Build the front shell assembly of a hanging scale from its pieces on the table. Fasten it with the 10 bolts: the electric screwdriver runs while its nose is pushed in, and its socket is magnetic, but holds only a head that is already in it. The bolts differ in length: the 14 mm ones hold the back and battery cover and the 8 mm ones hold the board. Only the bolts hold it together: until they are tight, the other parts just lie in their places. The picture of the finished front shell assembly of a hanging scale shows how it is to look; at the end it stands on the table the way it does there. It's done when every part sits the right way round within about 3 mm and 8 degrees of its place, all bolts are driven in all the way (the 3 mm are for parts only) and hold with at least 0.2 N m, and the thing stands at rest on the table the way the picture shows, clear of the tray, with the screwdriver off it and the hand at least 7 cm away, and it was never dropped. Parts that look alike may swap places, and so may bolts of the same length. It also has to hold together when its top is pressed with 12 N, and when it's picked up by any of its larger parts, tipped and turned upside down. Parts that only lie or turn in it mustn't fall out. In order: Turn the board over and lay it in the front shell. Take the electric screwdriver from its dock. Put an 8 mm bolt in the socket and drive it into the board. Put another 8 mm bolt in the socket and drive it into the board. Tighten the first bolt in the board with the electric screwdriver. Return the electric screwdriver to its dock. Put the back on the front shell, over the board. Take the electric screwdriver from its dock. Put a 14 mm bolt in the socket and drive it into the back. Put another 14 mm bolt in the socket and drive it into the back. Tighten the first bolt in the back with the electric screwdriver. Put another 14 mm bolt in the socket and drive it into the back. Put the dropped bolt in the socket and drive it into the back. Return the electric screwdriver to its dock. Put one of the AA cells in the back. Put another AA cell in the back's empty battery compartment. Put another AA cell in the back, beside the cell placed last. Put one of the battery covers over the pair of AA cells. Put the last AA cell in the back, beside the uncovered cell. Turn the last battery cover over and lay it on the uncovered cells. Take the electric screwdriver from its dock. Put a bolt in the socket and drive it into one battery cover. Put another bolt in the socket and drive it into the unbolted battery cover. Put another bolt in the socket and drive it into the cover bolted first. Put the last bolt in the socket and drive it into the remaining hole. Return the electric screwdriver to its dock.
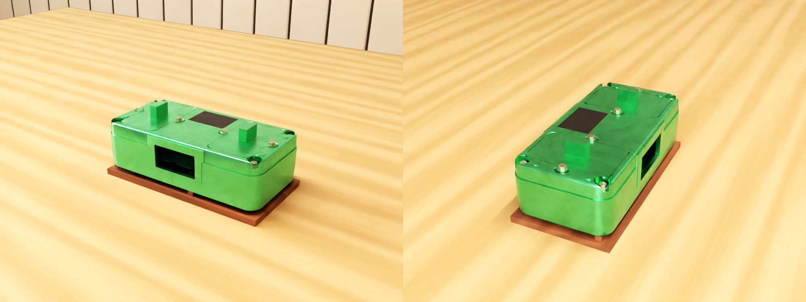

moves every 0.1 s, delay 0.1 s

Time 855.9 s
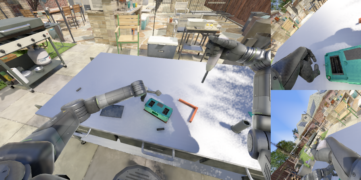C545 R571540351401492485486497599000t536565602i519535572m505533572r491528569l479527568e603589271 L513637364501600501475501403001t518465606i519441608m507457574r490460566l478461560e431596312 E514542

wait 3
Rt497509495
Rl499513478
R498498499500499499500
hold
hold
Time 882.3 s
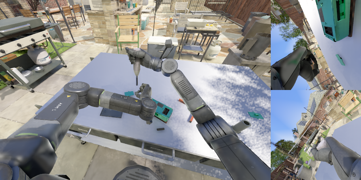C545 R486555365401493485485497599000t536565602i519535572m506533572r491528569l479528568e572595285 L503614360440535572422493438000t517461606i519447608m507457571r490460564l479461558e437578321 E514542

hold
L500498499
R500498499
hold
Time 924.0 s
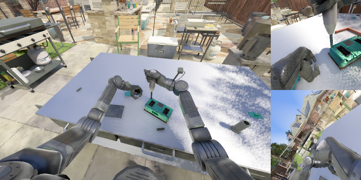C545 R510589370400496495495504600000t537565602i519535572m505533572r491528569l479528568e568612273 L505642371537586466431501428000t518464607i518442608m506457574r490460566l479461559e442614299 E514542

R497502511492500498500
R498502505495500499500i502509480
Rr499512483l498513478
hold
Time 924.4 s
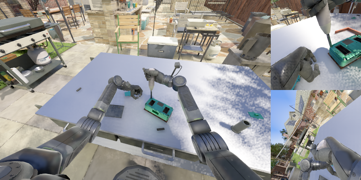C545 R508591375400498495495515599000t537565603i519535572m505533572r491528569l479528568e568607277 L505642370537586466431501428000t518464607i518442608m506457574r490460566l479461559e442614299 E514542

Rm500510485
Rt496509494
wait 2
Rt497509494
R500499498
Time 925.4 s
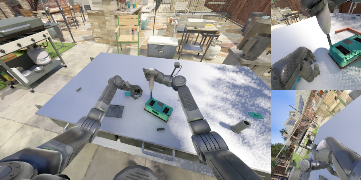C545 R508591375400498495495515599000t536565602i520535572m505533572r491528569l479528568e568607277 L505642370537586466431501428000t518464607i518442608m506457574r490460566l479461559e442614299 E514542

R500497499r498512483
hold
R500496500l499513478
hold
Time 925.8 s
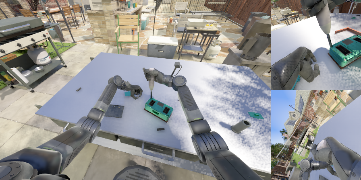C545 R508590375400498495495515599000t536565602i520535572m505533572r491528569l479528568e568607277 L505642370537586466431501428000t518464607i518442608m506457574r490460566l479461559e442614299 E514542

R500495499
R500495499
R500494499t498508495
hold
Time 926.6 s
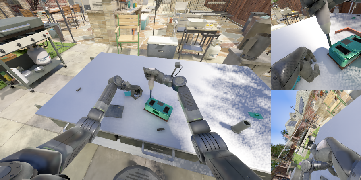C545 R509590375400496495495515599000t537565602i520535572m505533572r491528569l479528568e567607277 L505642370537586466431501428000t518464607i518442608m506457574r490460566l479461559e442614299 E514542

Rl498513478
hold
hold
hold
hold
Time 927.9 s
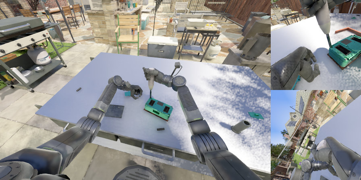C545 R508590375400496495495515599000t537565602i520535572m505533572r491528569l479528568e567607277 L505642370537586466431501428000t518464607i518442608m506457574r490460566l479461559e442614299 E514542

hold
R501499499t497509495
hold
R501498499
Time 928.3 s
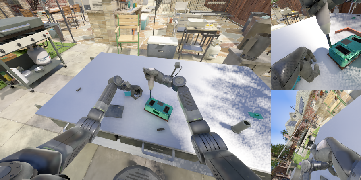C545 R508590375400496495495514599000t537565602i520535572m505533572r491528569l479528568e567607277 L505642370537586466431501428000t518464607i518442608m506457574r490460566l479461559e442614299 E514542

hold
Rm500510486
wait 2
Rr498512483e491500501
hold
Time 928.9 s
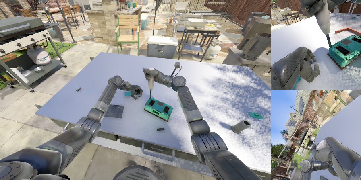C545 R508590375400496495495515599000t537565602i520535572m506533572r491528569l479528568e567607277 L505642370537586466431501428000t518464607i518442608m506457574r490460566l479461559e442614299 E514542

hold
hold
Rt497509494
R500499499l498513478
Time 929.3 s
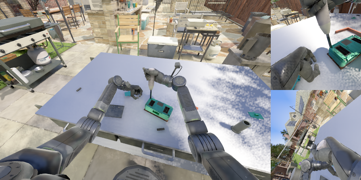C545 R508590375400496495495515599000t537565602i520535572m506533572r491528569l479528568e564608277 L505642370537586466431501428000t518464607i518442608m506457574r490460566l479461559e442614299 E514542

hold
hold
R501498498m500510485
Rr499512483
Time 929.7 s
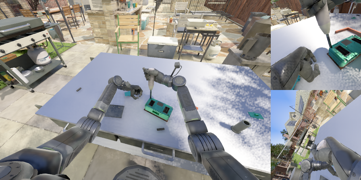C545 R508590375400496495495515599000t537565602i520535572m506533572r491528569l479528568e564608277 L505642370537586466431501428000t518464607i518442608m506457574r490460566l479461559e442614299 E514542

hold
hold
hold
hold
hold
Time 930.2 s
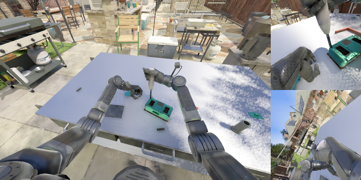C545 R508590375400496495494515599000t537565602i520535572m506533572r491528569l479528568e564608277 L505642370537586466431501428000t518464607i518442608m506457574r490460566l479461559e442614299 E514542

R501498499m499510485
hold
Rl499513477
hold
Re493500501
hold
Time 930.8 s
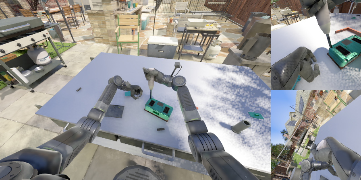C545 R508590375400496495495515599000t537565602i520535572m505533572r491528569l479528568e564608277 L505642370537586466431501428000t518464607i518442608m506457574r490460566l479461559e442614299 E514542

hold
hold
hold
R501497498m500510485
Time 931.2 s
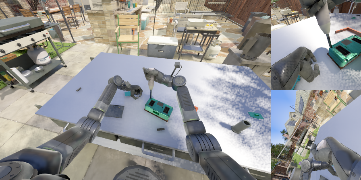C545 R508590375400496495495515599000t537565602i520535572m505533572r491528569l479528568e562608277 L505642370537586466431501428000t518464607i518442608m506457574r490460566l479461559e442614299 E514542

hold
Rr498512483
hold
R501497499
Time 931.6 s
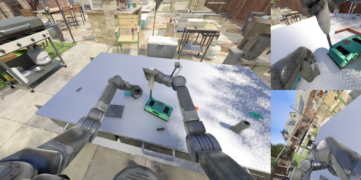C545 R508590375400496495494515599000t537565602i520535572m505533572r491528569l479528568e562608277 L505642370537586466431501428000t518464607i518442608m506457574r490460566l479461559e442614299 E514542

hold
Rl498513477
hold
hold
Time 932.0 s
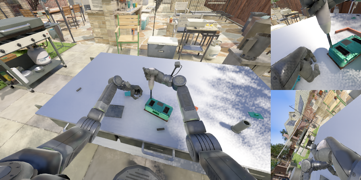C545 R508590375400497495495516599000t537565602i520535572m505533572r491528569l479528568e562608277 L505642370537586466431501428000t518464607i518442608m506457574r490460566l479461559e442614299 E514542

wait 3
Rr499512483
hold
Re493500501
hold
hold
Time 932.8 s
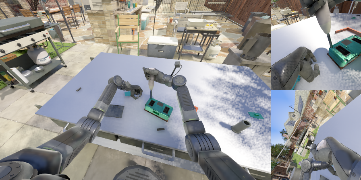C545 R508590375400497495495516599000t537565602i520535572m505533572r491528569l479528568e561608277 L505642370537586466431501428000t518464607i518442608m506457574r490460566l479461559e442614299 E514542

hold
hold
hold
hold
Rl499513477
hold
hold
hold
Rm500509484
hold
Rr498512483
hold
hold
hold
hold
hold
hold
Rm500510485
hold
Rl498513477
hold
hold
hold
Rr499512483
hold
hold
hold
hold
hold
hold
hold
Rl499513477
hold
hold
Rm499510485
Rr498512483
hold
hold
hold
hold
Rm500510485
hold
hold
hold
hold
hold
hold
Rr499512483l498513477
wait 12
Ri502509480l499513477
Rr498512483
hold
hold
hold
Rm500510486
hold
hold
hold
hold
hold
hold
hold
Rr499512483
Rm500510485
hold
hold
hold
hold
hold
hold
hold
hold
Rm499510485l498513478
Rr498512483
hold
hold
hold
hold
hold
hold
Rm500510485
hold
hold
Ri502509481r499512483l499513477
hold
hold
hold
hold
R501497499 L500498499
R501492500e506495503 L498496498502499501500
R501485502e512490506 L495492497503498501500
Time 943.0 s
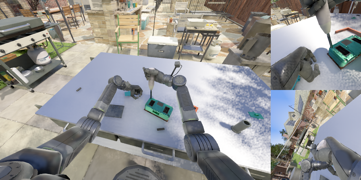C545 R508590375400497495495516599000t537565602i520535572m505533572r491528569l479528568e560608277 L505642370537586466431501428000t518464607i518442608m506457574r490460566l479461559e442614299 E514542

R500471503e520484510 L488486496506496502500
R500460501 L482480495510495503500
R505461487503498499500e523491502 L474473492514492505500
R510472470505496500500e534501489 L468467489516491505500
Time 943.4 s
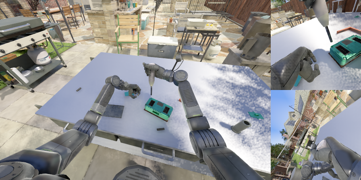C545 R508583377400497495495516599000t537565602i520535572m505533572r491528569l479528568e566604280 L502639370536589472434504425000t518464607i518442608m506457574r490460566l479461559e437616295 E514542

R517486455507495501500e544510477 L465464489518490506500
R521494448509494502500e539517469 L466463490518490506500
R523500445510493502500r498512483 L466462490519489506500
R522501444510492502500 L465463490519489506500
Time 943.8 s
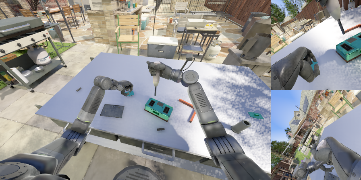C545 R514573361401496489489507599000t537565602i520535572m505533572r491528569l479528568e581607272 L487624367530595502444520419000t518464607i518442608m506457574r490460566l479461559e425620287 E514542

R521501443510492502500l498513477 L464463490519489507500
R519500444510492502500 L465465491517490507500
R518499448509493502500 L470470491515491506500
R517499454508494501500 L476476493513493504500
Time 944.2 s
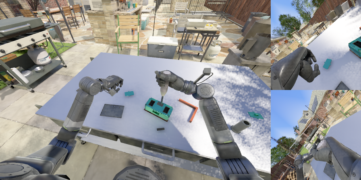C545 R522574339402495479479494598000t537565602i520535572m505533572r491528569l479527568e588616257 L472610365520593531454537419000t518464607i518442608m506457574r490460566l479461559e416621280 E514542

R514500465507495501500 L484483495509495503500
R509499477505496501500 L490488497505497502500
R504499489 L495494498503498501500
R502499495
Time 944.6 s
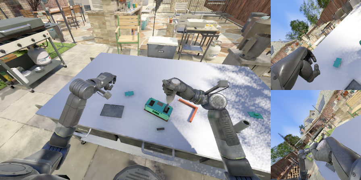C545 R527574324404495473474485595000t537565602i520535572m505533572r491528569l479527568e590620248 L465602364513588545459546421000t518464607i518442608m506457574r490460566l479461559e412621276 E514542

hold
hold
R500499499501500499500
hold
hold
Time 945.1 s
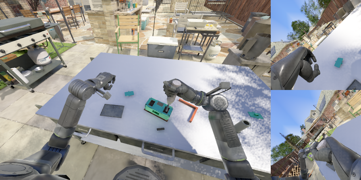C545 R527574323404495472473484595000t537565602i520535572m505533572r491528569l479527568e590621247 L464602364512588546459547422000t518464607i518442608m506457574r490460566l479461559e412621275 E514542

Rr499512483
hold
B500496500
B501489500
R502498499l499513478 L502498499 B502478500
B502468500
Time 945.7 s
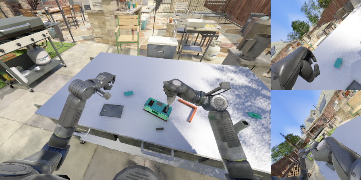C545 R528574323404495472473484595000t537565602i520535572m505533572r491528569l479527568e591621246 L465602364512588546459547422000t518464607i518442608m506457574r490460566l479461559e412621275 E514542

B503459499
B504451499
B504445499
B504439500
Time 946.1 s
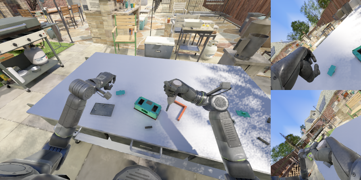C545 R528574323404495472473484595000t537565602i520535572m505533572r491528569l479528568e588621247 L465602364512588546459547422000t518464607i518442608m506457574r490460566l479461559e410621276 E514542

B505434500
B506431499
B506430499
Rm500509484 B505429499
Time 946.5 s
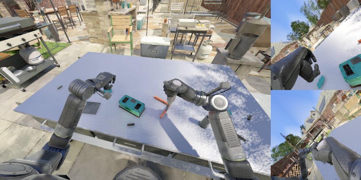C545 R528574323404495472473484595000t537565602i520535572m505533572r491528569l479528568e587621247 L464602364512588546459547422000t518464607i518442608m506457574r490460566l479461559e408622276 E514542

B505431499
B505433499
B505439500
B504444500
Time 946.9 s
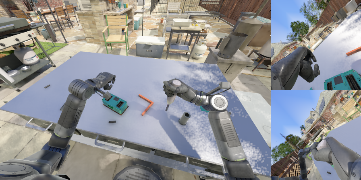C545 R527574323404495472473484595000t537565602i520535572m506533572r491528569l479528568e586621247 L464602364512588546459547422000t518464607i518442608m506457574r490460566l479461559e408621276 E514542

B504451499
B503460499
Rt496508495m500510485 B502468500
B502477500
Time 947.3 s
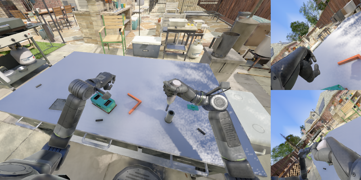C545 R527574323404495472473484595000t537565602i520535572m506533572r491528569l479528568e587621247 L464602364512588546459547422000t518464607i518442608m506457574r490460566l479461559e409621276 E514542

B501487500
Rt497508495
Rl498513478
Rr498512483
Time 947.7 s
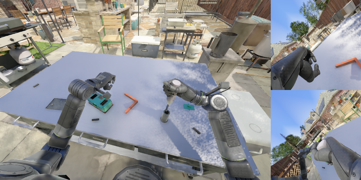C545 R527574323404495472473484595000t536565602i520535572m506533572r491528569l479528568e589621247 L464602364512588546459547421000t518464607i518442608m506457574r490460566l479461559e411621275 E514542

hold
hold
hold
hold
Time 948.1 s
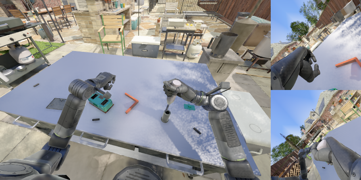C545 R527574323404495472473484595000t536565602i520535572m506533572r491528569l479528568e590621247 L464602364512588546459547422000t518464607i518442608m506457574r490460566l479461559e412621275 E514542

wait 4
Rt498508495
hold
hold
Rl499513478
Ri501509481
hold
R501499499
R502501499
R504502499
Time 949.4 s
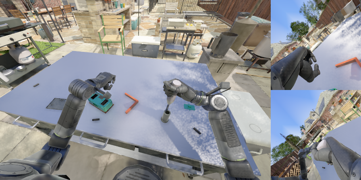C545 R527574323404495472473484595000t537565602i519535572m506533572r491528569l479528568e590621247 L464602364512588546459547422000t518464607i518442608m506457574r490460566l479461559e412621275 E514542

R504503499
R504503499
R504503499m499510486
R504503499501500500500
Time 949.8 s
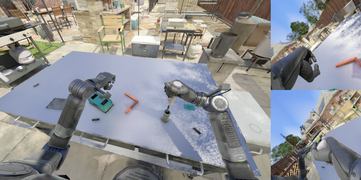C545 R529576323404495472473484595000t537565602i519535572m506533572r491528569l479528568e590621246 L464602364512588546459547422000t518464607i518442608m506457574r490460566l479461559e412621275 E514542

R504503499t497508495
R502504499
R501503500
R500504500
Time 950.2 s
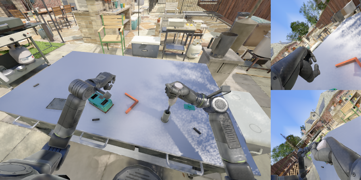C545 R530578323404494472473483595000t537565602i519535572m505533572r491528569l479528568e590622245 L464602364512588546459547422000t518464607i518442608m506457574r490460566l479461559e412621275 E514542

R500504499i502509480l498513478
R500504499r499512484
R501503499m500510485
R501502499
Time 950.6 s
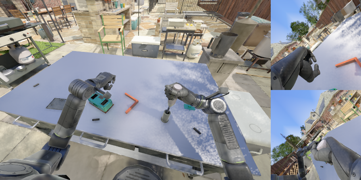C545 R530580323404494472473483595000t537565602i519535572m505533572r491528569l479528568e589622244 L464602364512588546459547422000t518464607i518442608m506457574r490460566l479461559e412621275 E514542

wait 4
Rl499513478
hold
R500502499i502509481
R500508499r499512483
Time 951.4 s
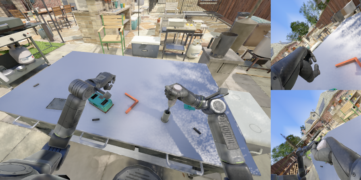C545 R530581323404494472473483595000t537565602i520535572m505533572r491529569l479528568e589623244 L464602364512588546459547422000t518464607i518442608m506457574r490460566l479461559e412621275 E514542

R500516499
R500521499
R500525499
R500524499
